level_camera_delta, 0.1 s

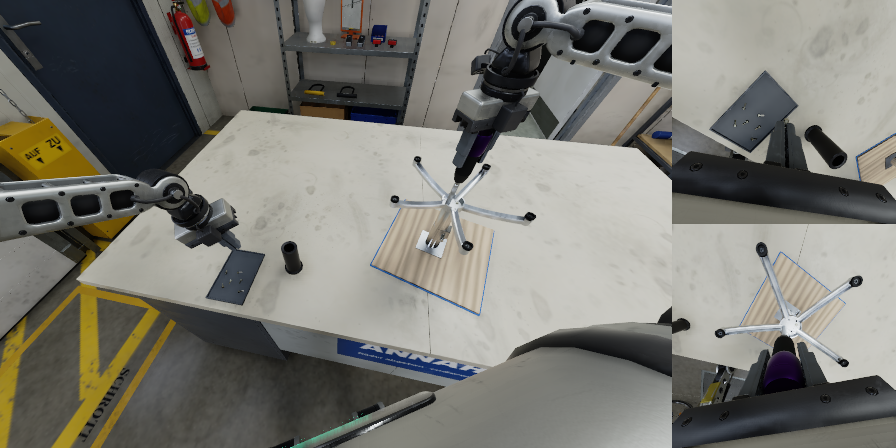R 259 277 401, 1 100 1, 95 -1 31, 37. L -245 477 338, 23 96 14, 89 -27 37, 2. Base. Head -18 50. Camera 577, 0 77 64, 100 0 0

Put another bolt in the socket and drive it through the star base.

R500508500500500500490 L518471508520529485498 B500500500
